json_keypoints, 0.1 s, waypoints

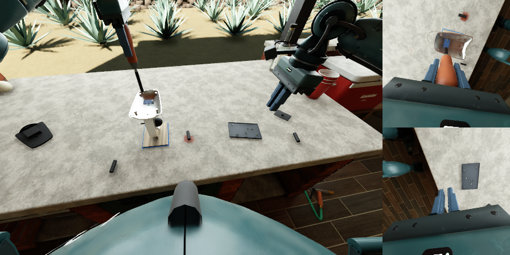R 446 -257 258, 0 16 -99, 100 5 0, 9. L 588 173 369, 1 -3 -100, -99 -10 -1, 34. Base. Camera 109 -2 527, 68 -2 -73, -3 -100 0
{"right": {"points": [446.2, -276.0, 376.0, 431.1, -257.3, 257.5, 460.1, -255.9, 257.6]}, "left": {"points": [586.4, 175.8, 488.5, 561.1, 169.9, 368.2, 615.2, 175.5, 368.9]}, "base": [0.0, 0.0, 0.000]}

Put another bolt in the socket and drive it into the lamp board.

{"right": {"points": [439.3, -282.5, 392.2, 424.1, -273.5, 272.6, 453.0, -272.0, 272.6]}, "left": {"points": [587.4, 180.8, 486.5, 579.1, 176.7, 366.4, 599.4, 178.9, 366.6]}}
